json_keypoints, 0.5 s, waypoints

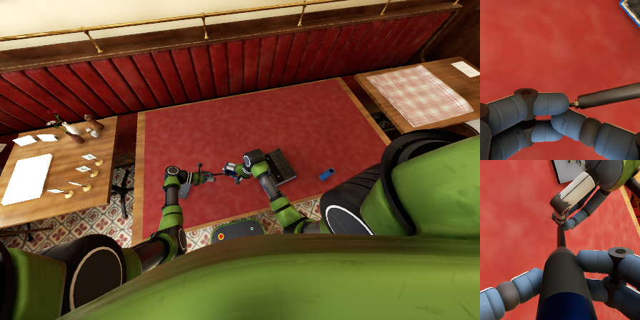R 427 -21 920, 33 70 -63, 49 45 75, 19, tips 0 -18 127, 12 20 130, -12 16 130. L 465 71 834, 27 -59 -77, -64 -70 31, 0, tips 0 2 127, 12 -2 130, -12 -3 130. Base. Camera 94 -14 1737, 43 -10 -90, -23 -97 0
{"right": {"points": [387.5, -105.1, 995.6, 417.7, -29.7, 905.2, 436.5, -12.4, 934.2], "thumb": [0.0, -17.7, 127.4], "index": [11.5, 19.9, 130.5], "middle": [-11.5, 16.4, 129.5]}, "left": {"points": [433.3, 141.1, 926.0, 458.9, 63.8, 837.3, 471.7, 77.8, 831.0], "thumb": [0.0, 2.4, 127.3], "index": [11.5, -2.3, 129.5], "middle": [-11.5, -2.8, 129.9]}, "base": [0.0, 0.0, 0.000]}

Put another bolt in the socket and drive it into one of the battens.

{"right": {"points": [387.5, -105.0, 995.9, 421.4, -26.2, 911.0, 432.9, -15.7, 928.7], "thumb": [0.0, -3.6, 119.5], "index": [11.5, 5.9, 124.4], "middle": [-11.5, 5.4, 122.6]}, "left": {"points": [432.8, 140.0, 927.0, 458.5, 62.6, 838.4, 471.3, 76.6, 832.1], "thumb": [0.0, -0.7, 125.3], "index": [11.5, 0.7, 127.6], "middle": [-11.5, 1.4, 126.9]}, "base": [0.0, 0.1, 0.000]}
